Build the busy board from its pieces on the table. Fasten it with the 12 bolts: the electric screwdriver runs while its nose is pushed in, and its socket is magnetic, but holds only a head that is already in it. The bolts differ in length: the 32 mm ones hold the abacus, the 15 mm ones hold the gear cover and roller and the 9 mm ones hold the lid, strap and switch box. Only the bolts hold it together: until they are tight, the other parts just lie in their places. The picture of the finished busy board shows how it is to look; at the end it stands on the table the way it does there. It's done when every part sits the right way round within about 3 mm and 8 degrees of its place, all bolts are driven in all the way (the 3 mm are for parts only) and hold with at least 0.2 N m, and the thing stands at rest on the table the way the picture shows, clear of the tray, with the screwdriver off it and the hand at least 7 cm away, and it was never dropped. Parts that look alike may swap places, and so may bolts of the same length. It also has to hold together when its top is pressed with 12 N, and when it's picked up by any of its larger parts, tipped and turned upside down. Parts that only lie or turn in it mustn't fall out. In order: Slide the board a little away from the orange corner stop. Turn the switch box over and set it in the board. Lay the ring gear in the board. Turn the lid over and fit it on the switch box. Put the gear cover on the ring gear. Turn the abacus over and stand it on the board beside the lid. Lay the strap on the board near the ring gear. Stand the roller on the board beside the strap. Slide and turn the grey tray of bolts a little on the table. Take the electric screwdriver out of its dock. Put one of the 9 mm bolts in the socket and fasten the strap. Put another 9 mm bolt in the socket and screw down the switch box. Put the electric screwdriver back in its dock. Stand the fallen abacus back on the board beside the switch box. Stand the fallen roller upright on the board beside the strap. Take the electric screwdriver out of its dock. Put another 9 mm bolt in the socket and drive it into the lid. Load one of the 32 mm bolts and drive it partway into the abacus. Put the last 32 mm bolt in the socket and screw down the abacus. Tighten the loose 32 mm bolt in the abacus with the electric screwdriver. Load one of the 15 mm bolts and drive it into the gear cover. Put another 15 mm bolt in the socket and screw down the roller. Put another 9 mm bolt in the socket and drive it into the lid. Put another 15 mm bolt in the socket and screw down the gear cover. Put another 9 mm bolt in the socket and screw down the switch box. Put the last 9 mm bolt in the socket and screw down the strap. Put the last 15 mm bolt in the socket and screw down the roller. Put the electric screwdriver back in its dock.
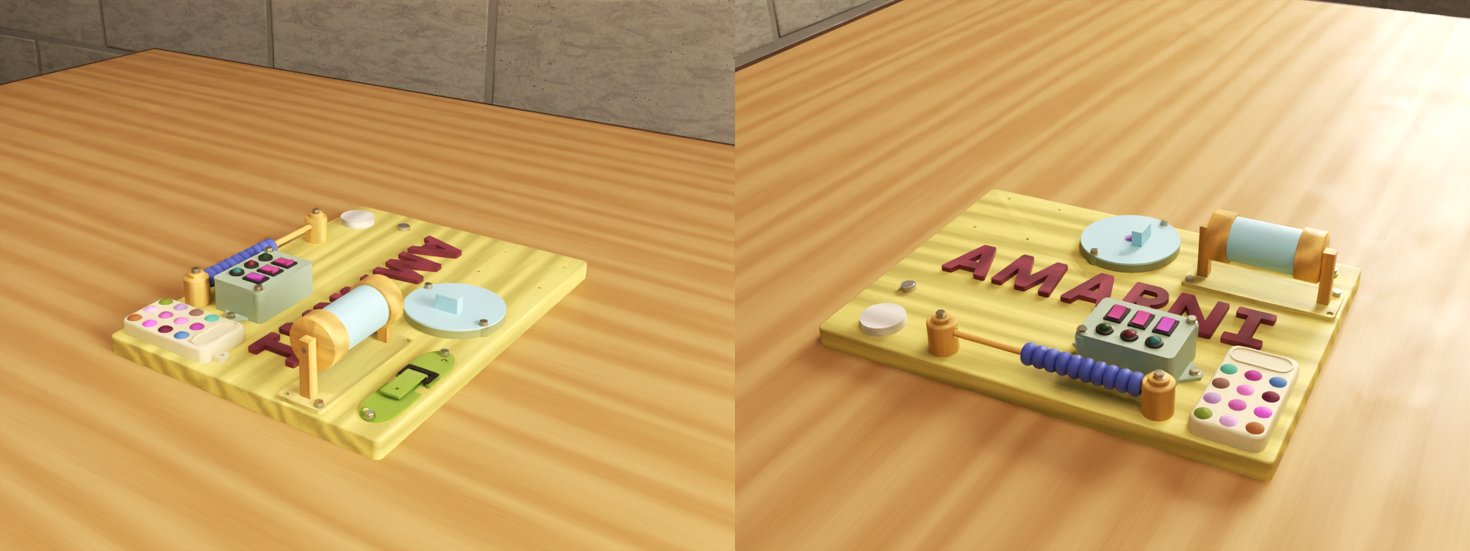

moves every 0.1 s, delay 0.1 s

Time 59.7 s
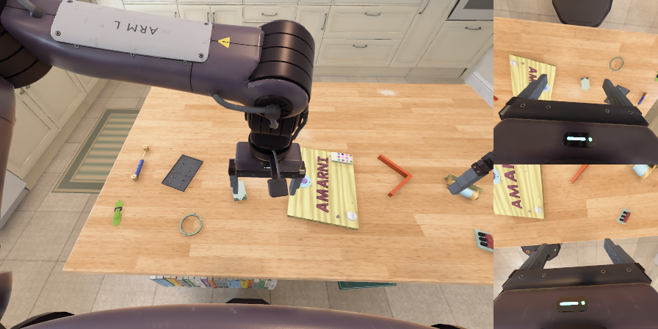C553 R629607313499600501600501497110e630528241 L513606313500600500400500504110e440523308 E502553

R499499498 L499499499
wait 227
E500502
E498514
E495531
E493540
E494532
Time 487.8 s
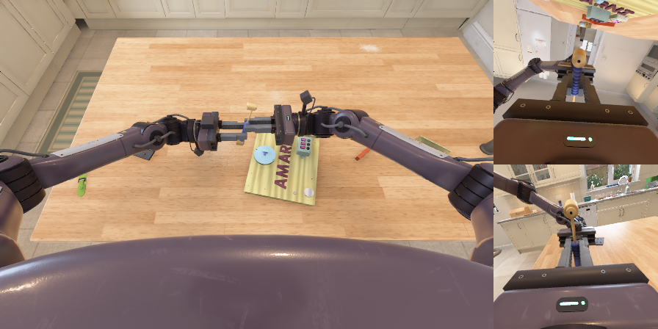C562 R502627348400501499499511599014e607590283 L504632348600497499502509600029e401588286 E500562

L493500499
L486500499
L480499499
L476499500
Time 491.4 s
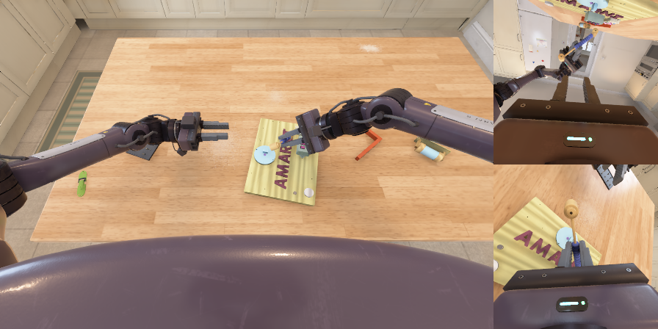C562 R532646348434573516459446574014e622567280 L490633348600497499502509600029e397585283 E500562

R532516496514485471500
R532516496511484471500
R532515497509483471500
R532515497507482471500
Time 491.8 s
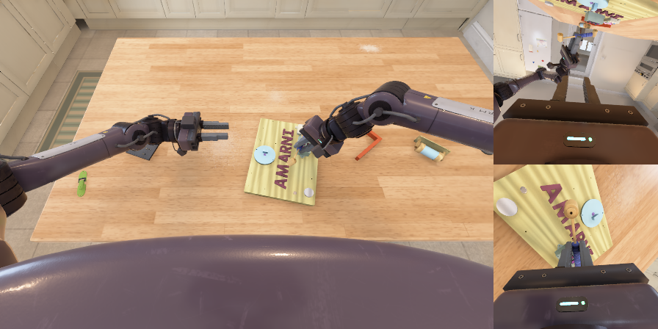C562 R547653347466592521423460549014e621563282 L490633348600497499502509600029e397585283 E500562

R532515497505482471500e486494519
R526515497503485476500
R520515497502489481500
R512517497501493488500
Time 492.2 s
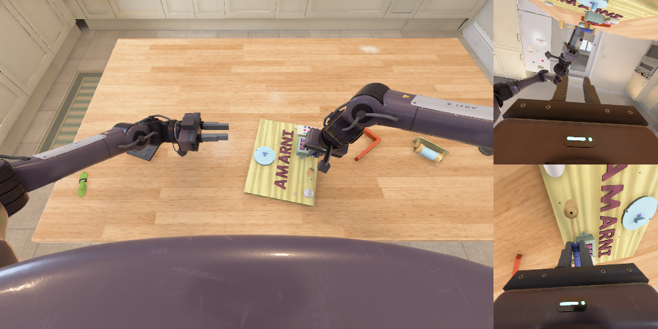C562 R560660346498597523404492526014e617561288 L490634348600497499502509600029e397586283 E500562

R505516499501497494500
R502513499500499498500
R500508499
R500504499
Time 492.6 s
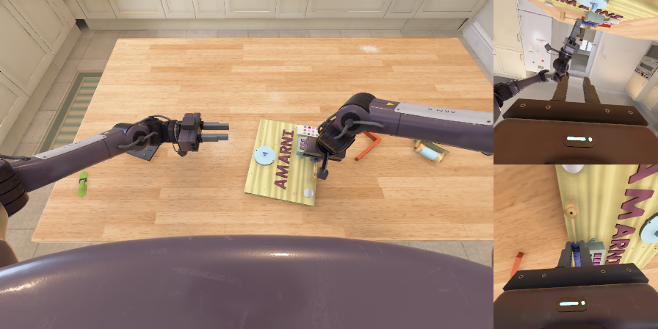C562 R562667346505597524402500521014e614564291 L490634348600497499502509600029e397586283 E500562

hold
hold
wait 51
R500500499
R500501499
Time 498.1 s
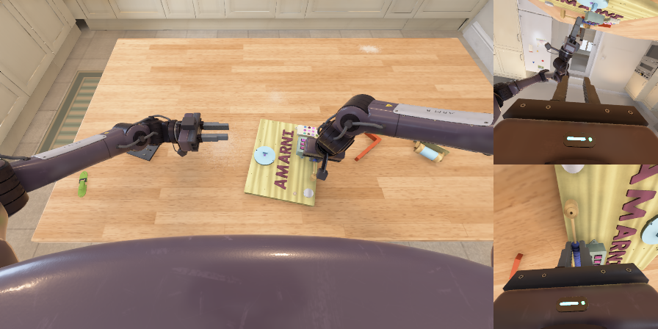C562 R562667346505597524402500521014e613564291 L490634348600497499502509600029e397586283 E500562

R500502499
R500503500500501500500
R500503500
R499502500
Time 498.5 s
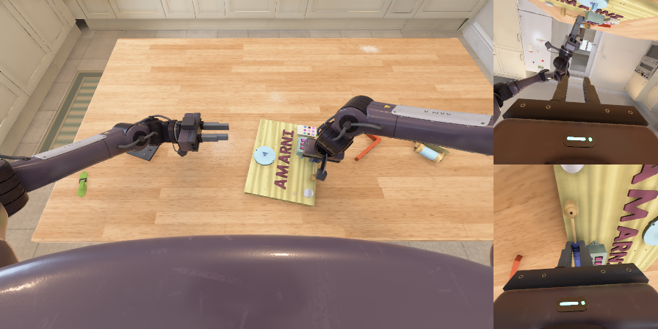C562 R562669346505597523402500522014e613565292 L490634348600497499502509600029e397586283 E500562

R500502499
hold
R500501499
R500501499
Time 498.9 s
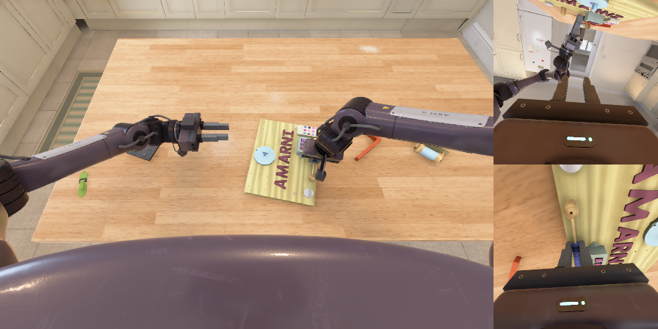C562 R562670346505597523402500522014e613566292 L490634348600497499502509600029e397586283 E500562

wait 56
R500501499500500500514
R500501499500500500509
hold
hold
hold
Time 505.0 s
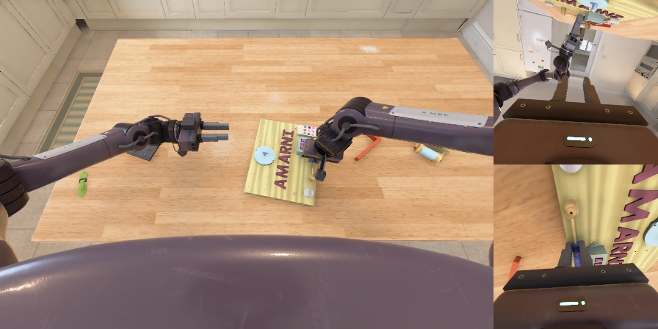C562 R562670346505597524402500522014e613566292 L490634348600497499502509600029e397586283 E500562

hold
hold
R500497498
R500495498
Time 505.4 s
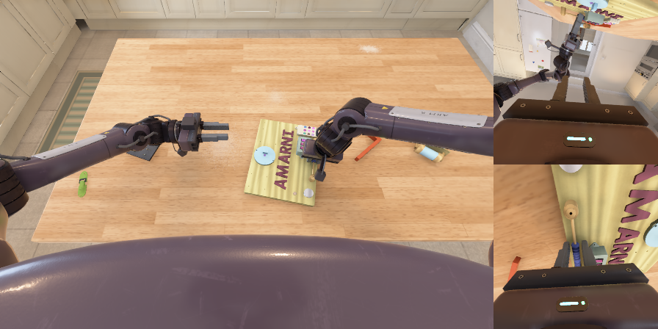C562 R562670346505597523402500522023e612566292 L490634348600497499502509600029e397586283 E500562

R500489499
R499483498
R499481498
R500483498
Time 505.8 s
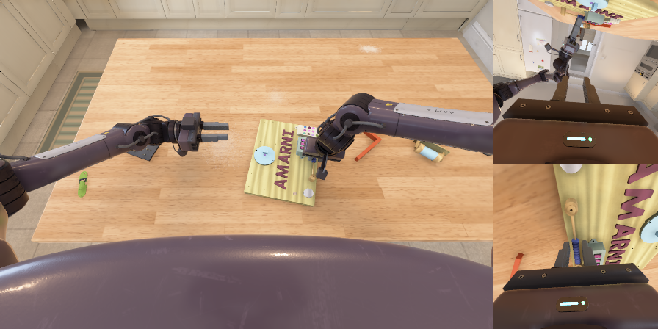C562 R561666346505597524402500521023e614564291 L490634348600497499502509600029e397586283 E500562

R500489499
R500496499
hold
hold
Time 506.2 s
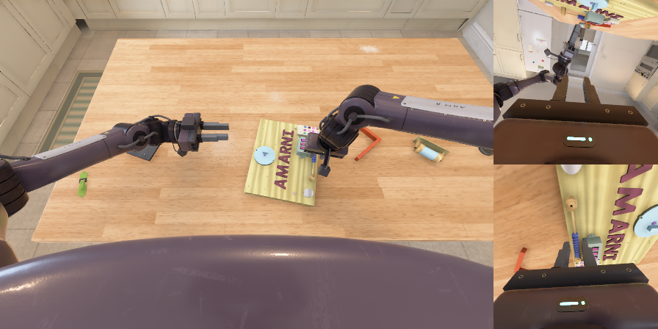C562 R561661346505597524402500522023e615562291 L490634348600497499502509600029e397586283 E500562

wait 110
L497500499499500501500
L492501498496500503500
L483504496493500507500
L473507494489499511500
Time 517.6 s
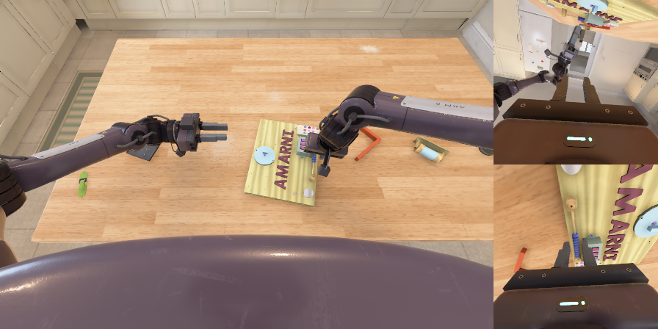C562 R561661346505597523402500522023e614562291 L489634348600499499501512599029e396585282 E500562

L463509493486498514500
L457510491484498516500
L454511491483497517500
L454513491482495517500
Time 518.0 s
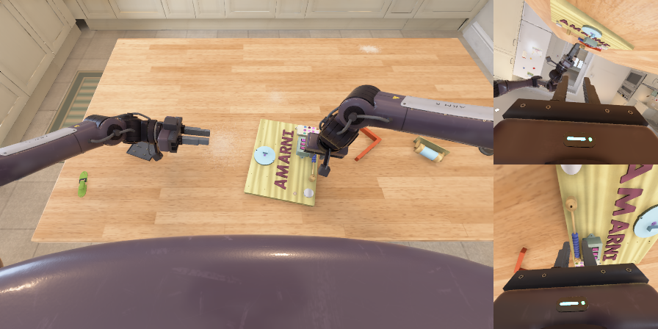C562 R561661346505597523402500522023e615562291 L474638345598519499495531595029e388576279 E500562

L454514491482494517500
L453513492483494518500
L453511493484493518500
L452510493485491518500
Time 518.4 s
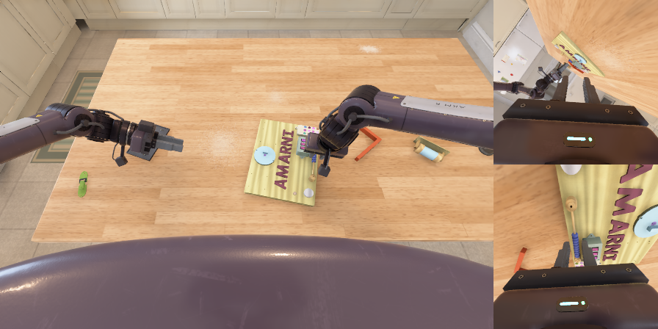C562 R561661346505597523402500522023e615562291 L453644342590543499476552582029e383567275 E500562

L453510492485490517500e496485498
L454510492486489517500
L454510493487488518500
L453510492487488518500
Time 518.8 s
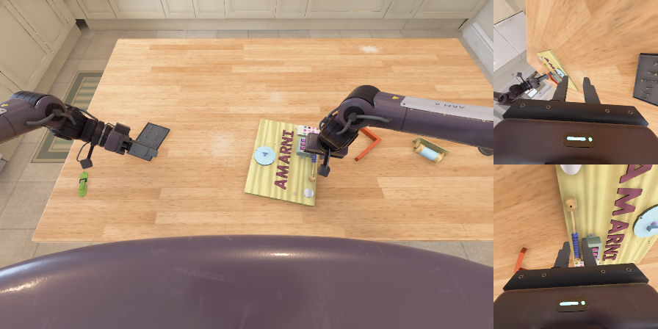C562 R561661346505597523402500522023e615562291 L432649338576565500449559563029e380560272 E500562

L452510491488487517500
L452510491489486517500
L452509491490485518500
L453509492491484518500
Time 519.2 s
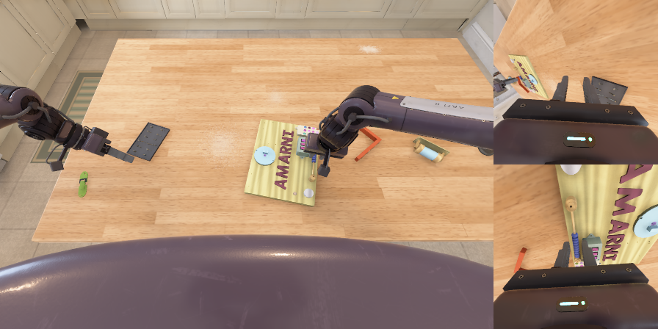C562 R562661346505597523402500522023e615562291 L410654335556583500424552539029e379558269 E500562

L452509493492483517500
L452508493494483517500e500496500
L452508493495483518500
L452509493496483518500
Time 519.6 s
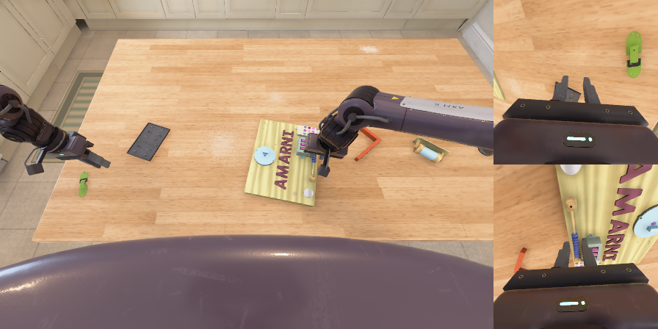C562 R562662346505597523402500522023e615563291 L389659332533594500406533512029e378557267 E500562

L454509492497483516500
L457506493498484515500
L467504495499487512500
L478503496499491509500
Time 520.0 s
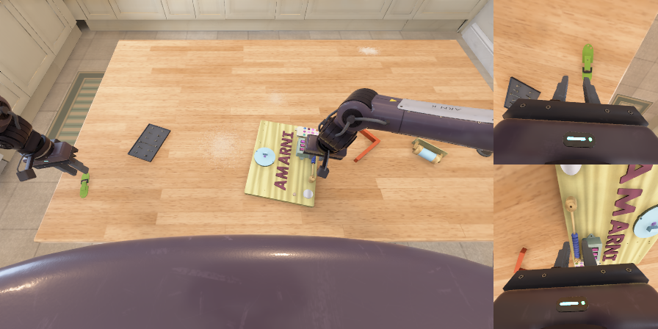C562 R562663346505597523402500522023e614563291 L369663329509600500401509486029e378558266 E500562

L488501497500495506500
hold
hold
L501499499
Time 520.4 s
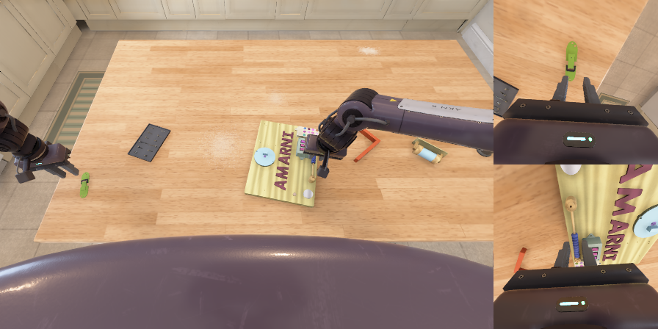C562 R562663346505597523402500522023e615563291 L362665328500600500403500477029e378559265 E500562

hold
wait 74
L502501496499500500500
L505504493497500499500
L508509490496500499500
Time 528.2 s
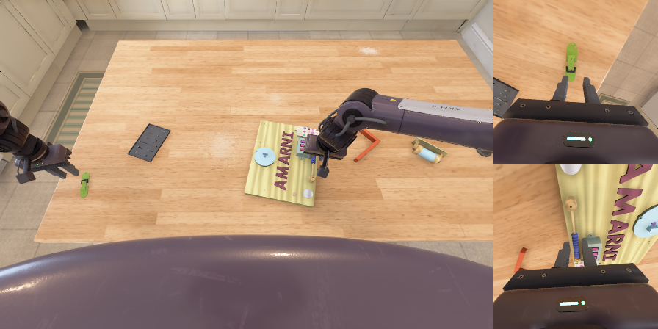C562 R562663346505597523402500522023e615563291 L362665327500600499403500477029e378559266 E500562

L510514488495500499500
L510515487495500499500
L508513490496500499500
L505512493
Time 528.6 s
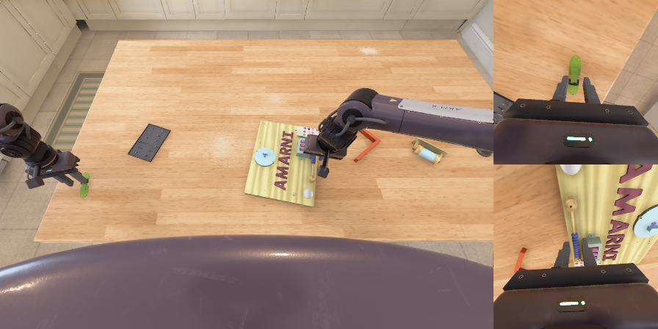C562 R562663346505597523402500522023e615563291 L366671323502600492403500477029e379561268 E500562

L502511496499500500500
L501508498
L501505499
L501502499
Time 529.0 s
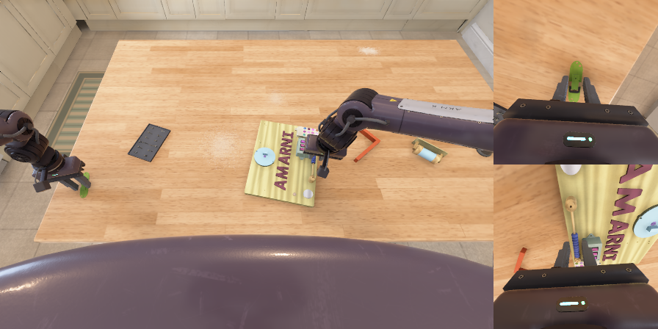C562 R562663346505597523402500522023e615563291 L367676322502600490403500477029e380564270 E500562

L501500499
hold
L501499499500500500471
hold
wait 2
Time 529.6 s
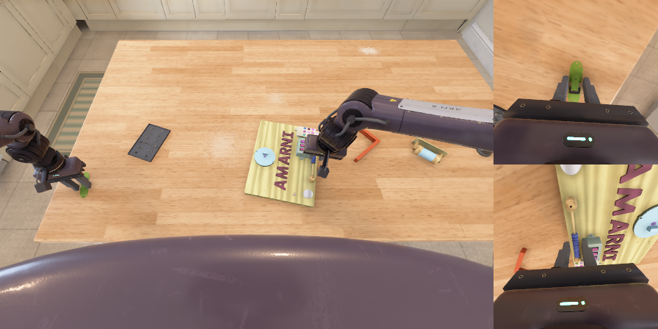C562 R562663346505597523402500522023e615563291 L367677322503600490403500477021e381564271 E500562

hold
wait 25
R501498499 L501498499
R500493499 L501496499
R500486499 L501493499
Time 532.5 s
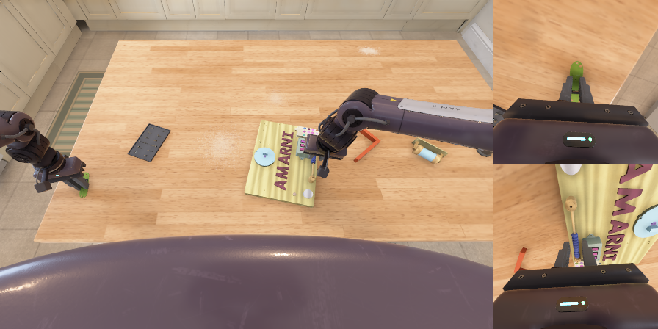C562 R562663346505597523402500522023e615563291 L367677322503599490403500477013e381564271 E500562

R501480499 L501489499
R501479499 L501484499
R501482499 L500480499
R501488498 L501480499
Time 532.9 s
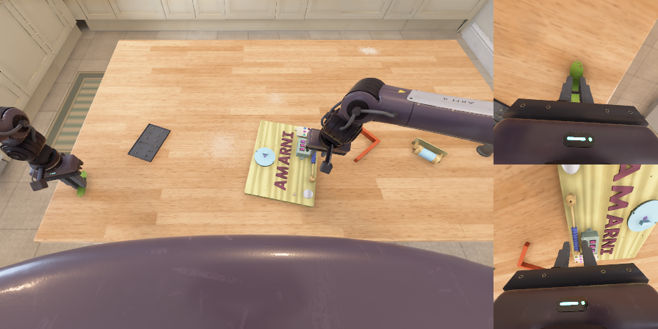C562 R561655346505597524402500521023e616560290 L367672322502600491403500477013e380562269 E500562

R501494499 L502484500
L502490500
L501495499
R500499499 L501498499
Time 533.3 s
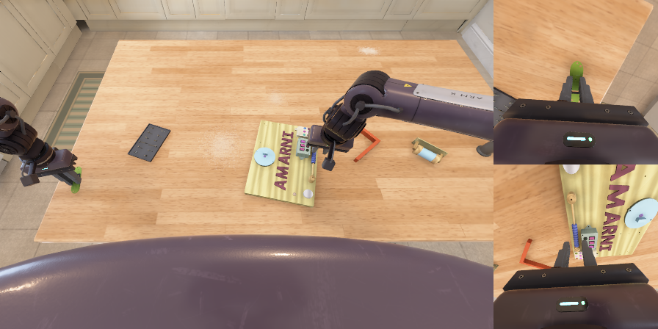C562 R562652346505597523402500522023e616559290 L367666322503600490403500477013e378560267 E500562

hold
hold
hold
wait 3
B500497500
